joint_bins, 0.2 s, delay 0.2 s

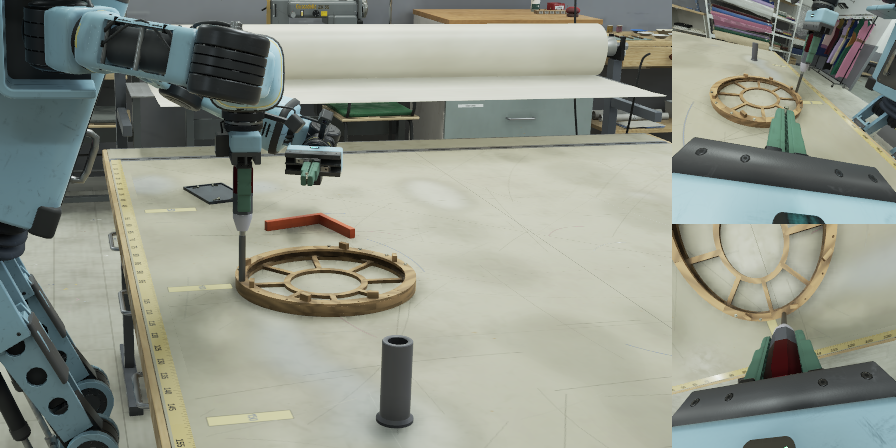R joints 109 56 -104 137 -101 81 -93, 324 -219 160, -1 0 -100, -9 -100 0, 32. L joints 76 25 -75 54 -30 79 -107, 497 58 123, -35 -92 -14, -93 36 0, 2. Torso joints 458. Base. Camera 29 -1913 620, 25 93 -28, 97 -25 2

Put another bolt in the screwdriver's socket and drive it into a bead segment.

124 123 131 93 161 131 94 0 127 127 128 126 128 129 127 0 129 128 128 128
